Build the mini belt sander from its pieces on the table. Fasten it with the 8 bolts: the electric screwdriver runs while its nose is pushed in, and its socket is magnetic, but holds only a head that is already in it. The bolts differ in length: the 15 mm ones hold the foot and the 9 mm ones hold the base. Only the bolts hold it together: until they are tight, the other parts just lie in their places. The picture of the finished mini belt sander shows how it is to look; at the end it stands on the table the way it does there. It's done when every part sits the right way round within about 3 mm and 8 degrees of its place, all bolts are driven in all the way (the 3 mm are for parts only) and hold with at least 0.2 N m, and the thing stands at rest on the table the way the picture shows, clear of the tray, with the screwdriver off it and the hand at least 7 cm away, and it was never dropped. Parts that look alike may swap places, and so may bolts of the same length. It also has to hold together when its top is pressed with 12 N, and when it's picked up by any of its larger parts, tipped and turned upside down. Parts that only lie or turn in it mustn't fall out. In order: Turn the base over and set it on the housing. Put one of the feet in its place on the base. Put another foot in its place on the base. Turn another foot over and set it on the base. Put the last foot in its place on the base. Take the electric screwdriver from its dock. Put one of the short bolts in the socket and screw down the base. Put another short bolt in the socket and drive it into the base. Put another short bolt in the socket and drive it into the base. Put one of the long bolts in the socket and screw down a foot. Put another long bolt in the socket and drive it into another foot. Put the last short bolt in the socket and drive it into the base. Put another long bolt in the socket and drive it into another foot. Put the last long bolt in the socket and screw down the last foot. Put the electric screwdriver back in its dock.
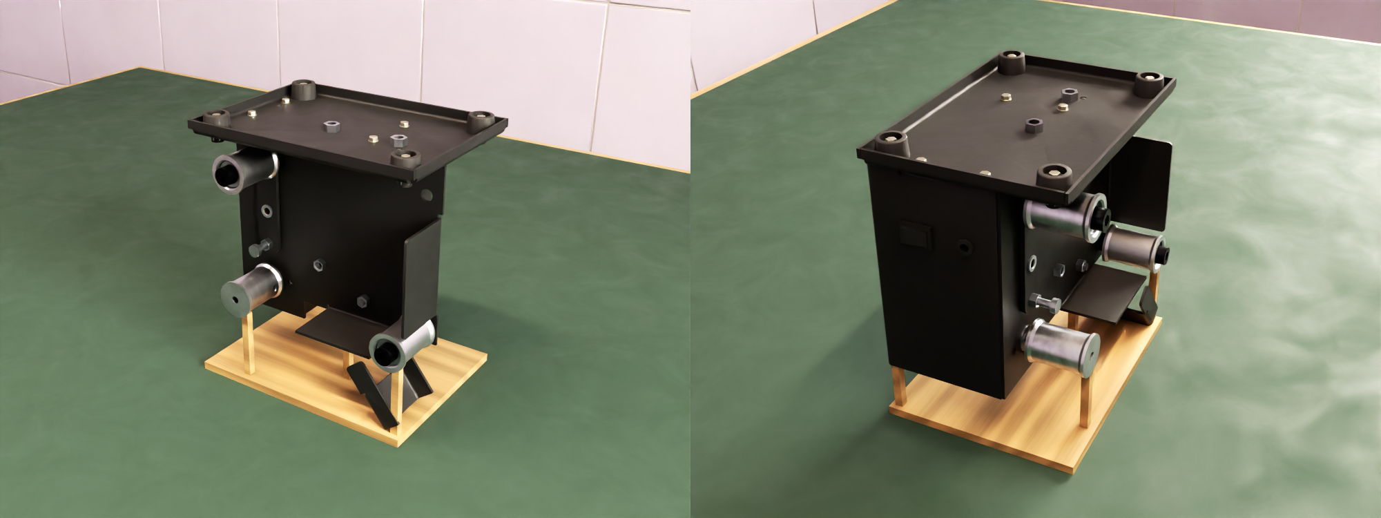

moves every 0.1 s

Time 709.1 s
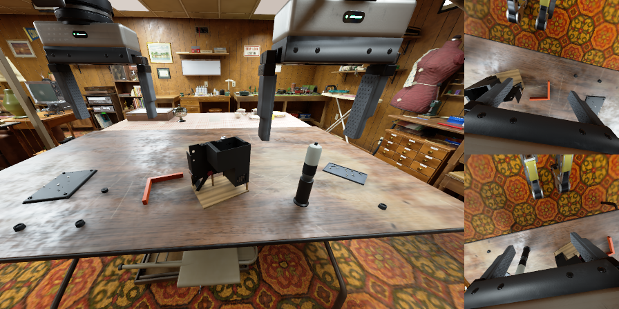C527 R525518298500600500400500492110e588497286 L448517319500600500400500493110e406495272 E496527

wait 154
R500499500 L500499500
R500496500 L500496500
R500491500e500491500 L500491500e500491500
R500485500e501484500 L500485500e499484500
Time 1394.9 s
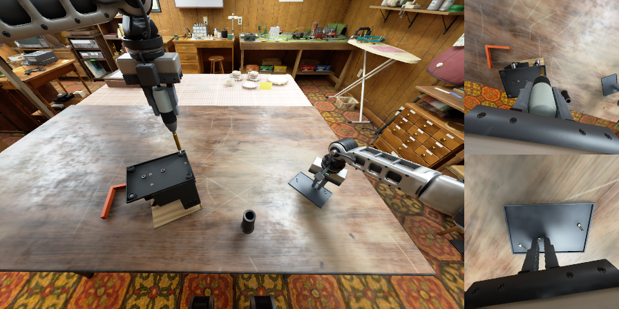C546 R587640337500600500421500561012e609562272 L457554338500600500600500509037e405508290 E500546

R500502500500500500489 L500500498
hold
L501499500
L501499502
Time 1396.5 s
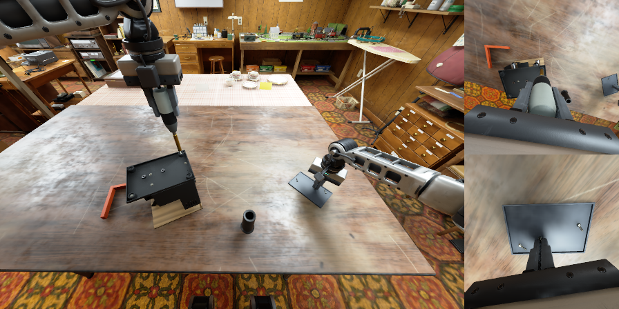C546 R587640338500600500421500561002e609562272 L457555338500600500600500509037e405508290 E500546

L501499499
L501499499
L500500500
hold
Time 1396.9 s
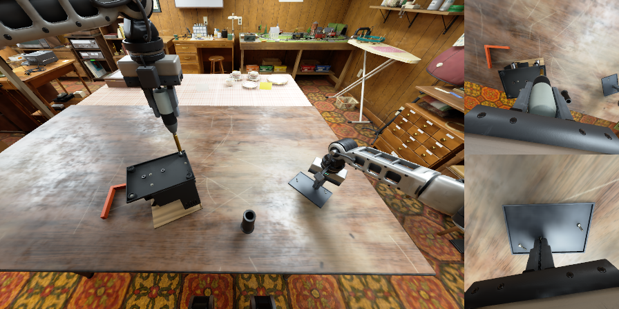C546 R587640338500600500421500561002e609562272 L457555338500600500600500509037e405508290 E500546

L500500500
hold
hold
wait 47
R501497500 L501500500
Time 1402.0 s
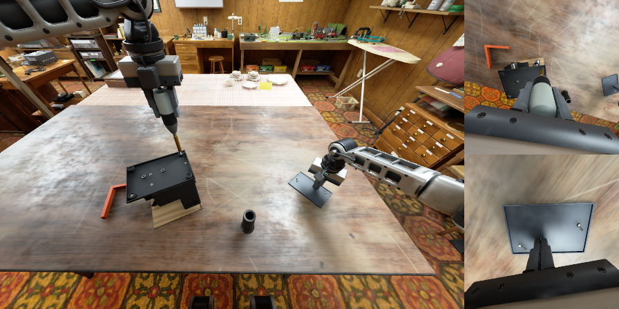C546 R587640338500600500421500561002e609562272 L457555338500600500600500509037e405509290 E500546

R501491499 L501501501
R498481500500501502500 L501502501
R494472500500502506500 L501502500
R482469498500505512500
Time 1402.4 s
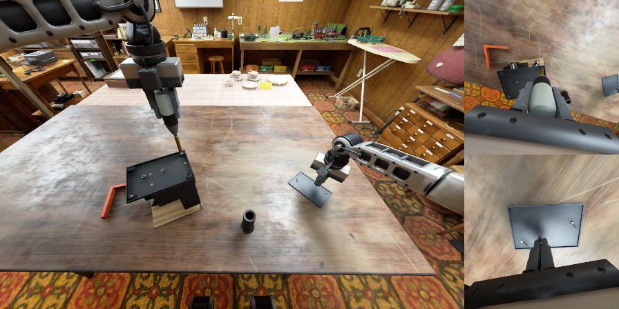C546 R586632337496600500422497562002e611559271 L458556338500600500600500509037e405509290 E500546

R465471496498508519500
R452474495496511524500 L500499500
R446477494493513526500 L500500500
R445478493491514526500 L500500501
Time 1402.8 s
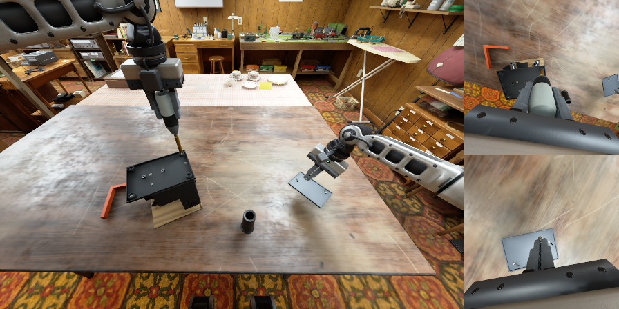C546 R567621335465593498437478574002e613559269 L458557338500600500600500509037e405509291 E500546

R445477493489515526500
R446475494487515526500 L499499501
R447472493485514525500 L499499500
R449471494484513525500 L499499499
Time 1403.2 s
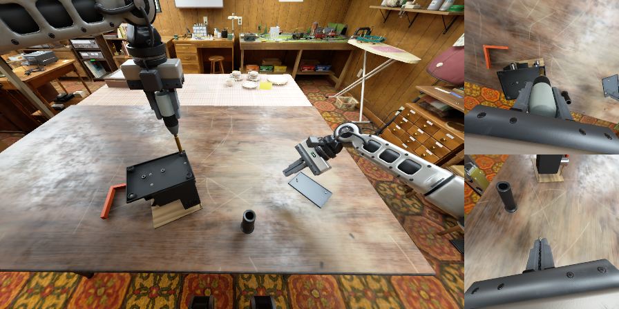C546 R544610332431573493465475590002e610564270 L458557339500600500600500509037e405509291 E500546

R450470494484513524500e493511499 L500499498
R451470495485512523500 L501499498
R450469495486511522500
R452472496488510521500 L502499500
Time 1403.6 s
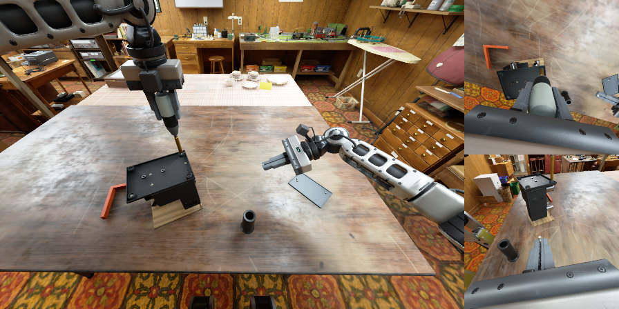C546 R522597330410543494488489599002e606570269 L458557338500600500600500509037e405509290 E500546

R454476497490508518500
R460483498493506513500 L501499501
R467489500496504508500 L500500502
R475493500498502504500 L499500501
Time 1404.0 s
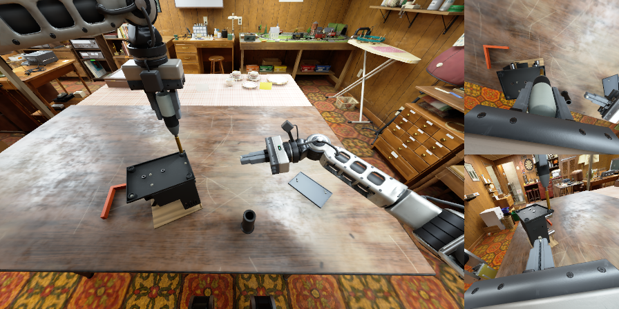C546 R505589329403523499499499600002e599576270 L458557339499600500600501509037e405509291 E500546

R483496500 L499500499
R490498500 L499501499
L499503500
L500505500
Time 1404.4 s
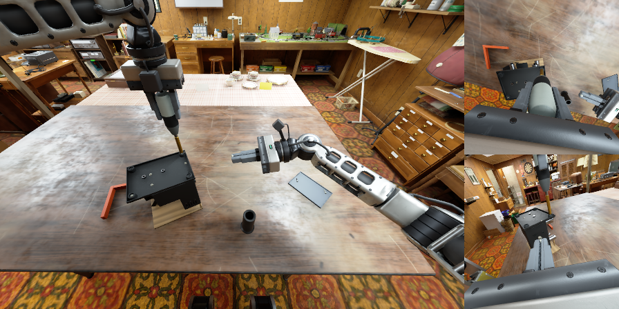C546 R499587329403522500500500600002e597577272 L458557338500600500600500509037e405510291 E500546

L500507500
L500507500
R500501500 L500507500
L499507500499500500500
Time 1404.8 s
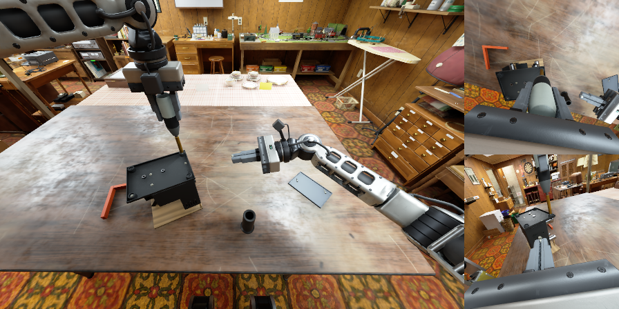C546 R500587329403522500500500600002e597577272 L458558339500600501600500509037e404510291 E500546

L499507500
hold
hold
hold
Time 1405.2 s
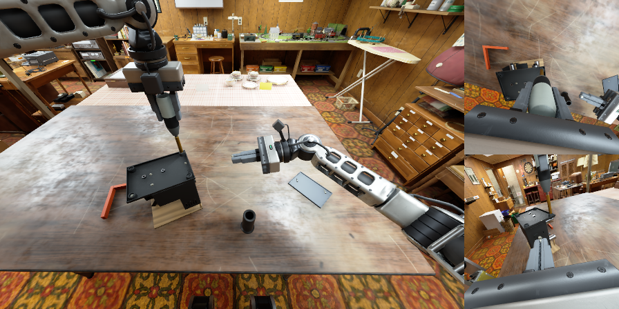C546 R500588329403522500500500600002e597577272 L458558339500600501600500509037e404510291 E500546

hold
hold
hold
hold
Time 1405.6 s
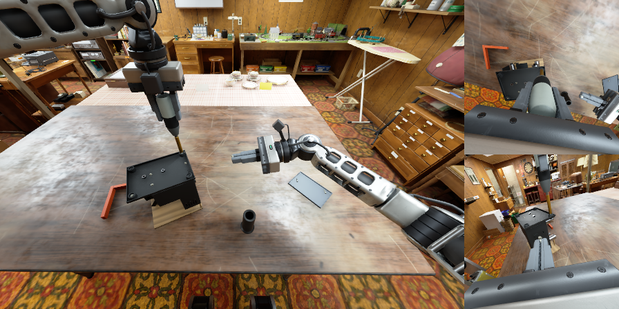C546 R500588329403522500500500600002e597577272 L458558339500600501600500509037e405510291 E500546

hold
L499508500
hold
hold
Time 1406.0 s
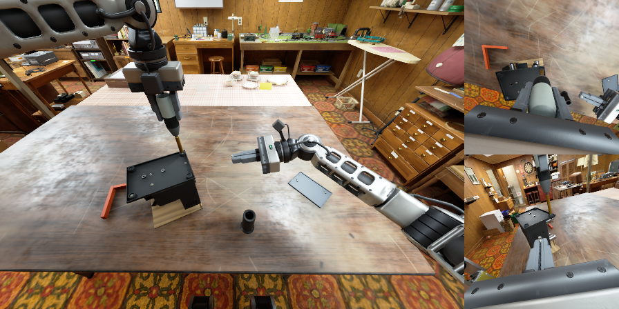C546 R499587329403522500500500600002e597577272 L458558339500600500600500509037e405510291 E500546

hold
hold
hold
hold
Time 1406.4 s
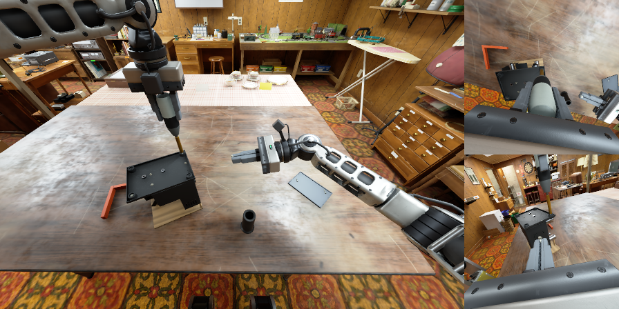C546 R500587329403522500500500600002e597577272 L458558339500600500600500509037e405510291 E500546

hold
hold
hold
hold
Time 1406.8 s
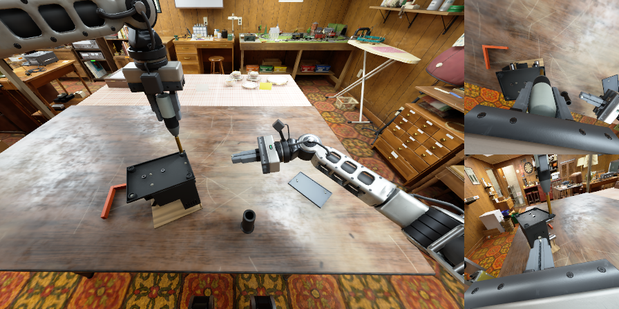C546 R500587329403522500500500600002e597577272 L458558339500600500600500509037e405510291 E500546

hold
hold
hold
hold
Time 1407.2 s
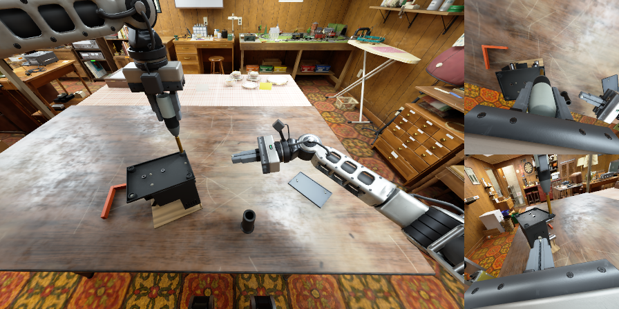C546 R499587329403522500500500600002e597577272 L458558339500600500600500509037e404510291 E500546

hold
hold
hold
hold
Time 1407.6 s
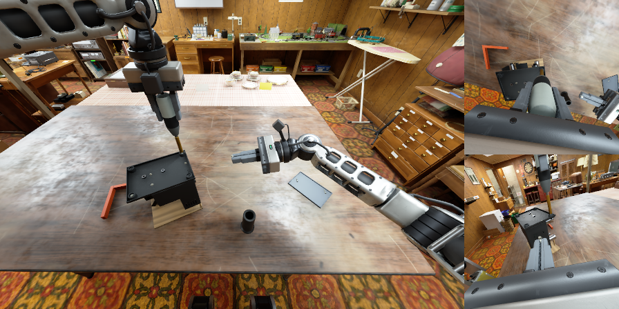C546 R500587329403522500500500600002e597577272 L458558339500600500600500509037e405510291 E500546

hold
hold
hold
hold
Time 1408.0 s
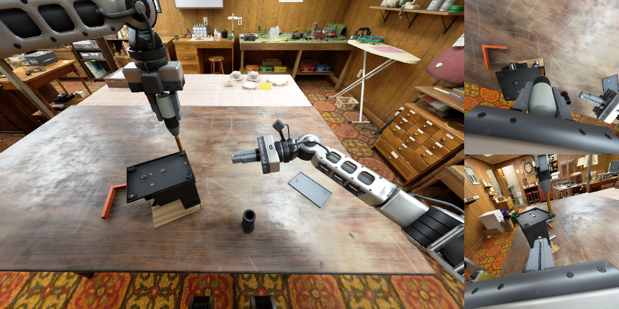C546 R499587329403522500500500600002e597577272 L458558339500600500600500509037e405510291 E500546

hold
hold
L499506500
L500503499
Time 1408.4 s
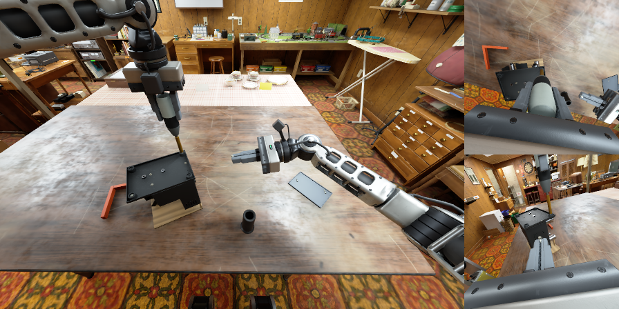C546 R500587329403522500500500600002e597577272 L458558339500600500600500509037e405510291 E500546

L499500500
L500498500
L500497500
L500496499e501495499
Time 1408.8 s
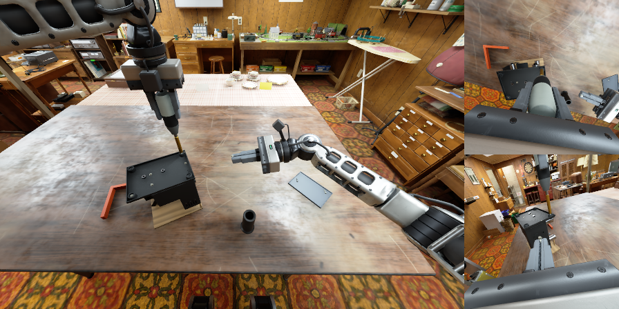C546 R500587329403522500500500600002e597577272 L458557339500600500600500509037e405509291 E500546

R500500500500500501500
L500498499
L500500499
R500500500
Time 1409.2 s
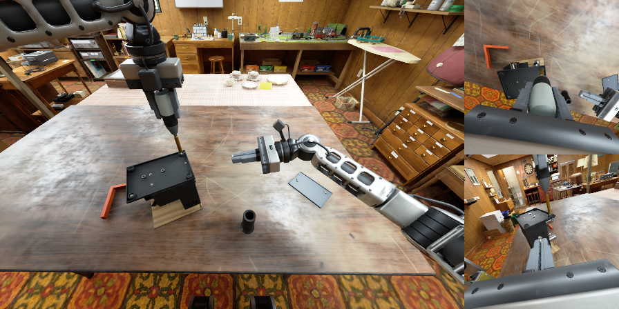C546 R500587329402521500500500600002e597577272 L458557338500600500600500509037e405509290 E500546

L500500499
L500500500
hold
L500499501
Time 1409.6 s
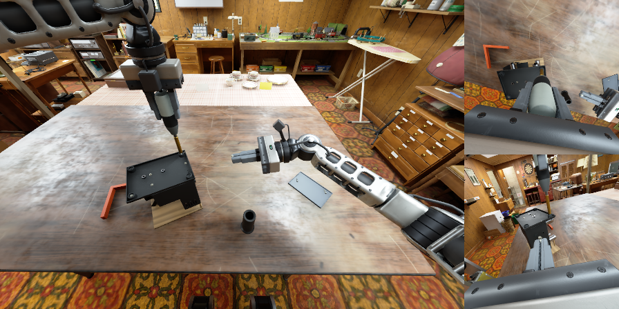C546 R500587329402521500500500600002e597577272 L458557338500600499600500509037e405509290 E500546

hold
L499499500
L499499498
hold
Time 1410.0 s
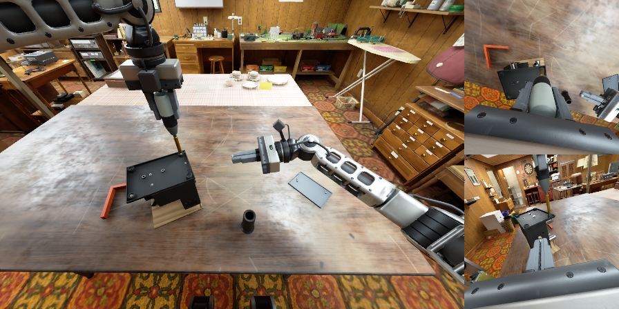C546 R500587329402522500500500600002e597577272 L457557338500600499600500509037e404509290 E500546

L501499498
L503499499
hold
L502499501
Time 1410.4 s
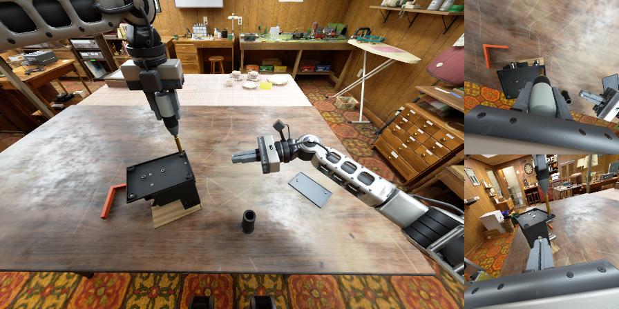C546 R500587329402522500500500600002e597577272 L458557338500600500600500509037e405509290 E500546

L500500502
L499500502
hold
L499500499
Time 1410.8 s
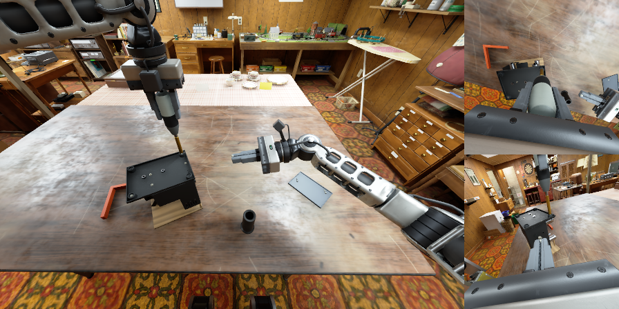C546 R500587329402522500500500600002e597577272 L458557338500600499600500509037e405509290 E500546

L499502499
L500504500
L500506501
L500507501
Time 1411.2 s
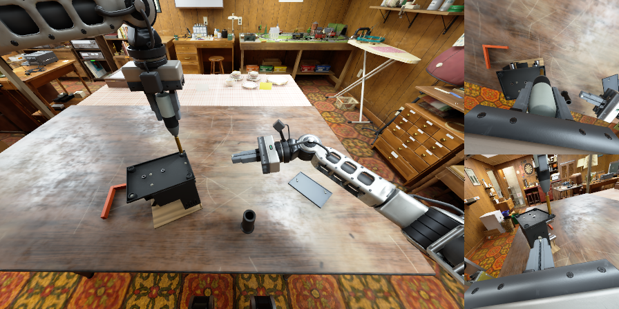C546 R500587329402522500500500600002e597577272 L458558339500600500600500509037e405509291 E500546

L500507501
L501507500
hold
hold
